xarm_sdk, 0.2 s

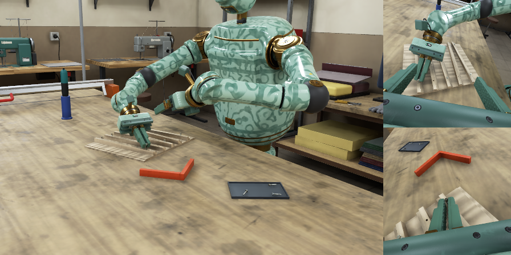R 597 77 41, 7 85 -52, 100 -8 0, 6. L 525 138 162, 0 -89 -45, -100 0 0, 110. Base. Camera 1206 1175 439, -57 -78 -26, -81 58 2
right.set_servo_cartesian([596.9, 77.3, 40.5, -179.6, -58.8, 84.9])
right.set_gripper_position(47)
left.set_servo_cartesian([524.7, 137.9, 161.7, 179.9, -63.2, -90.1])
left.set_gripper_position(848)
base.move(0.0, 0.0, 0.0)

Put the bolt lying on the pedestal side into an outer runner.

right.set_servo_cartesian([597.5, 77.4, 38.9, -179.6, -58.8, 84.9])
right.set_gripper_position(0)
left.set_servo_cartesian([524.6, 137.8, 161.7, 180.0, -63.2, -90.1])
left.set_gripper_position(849)
base.move(0.0, -0.1, 0.0)
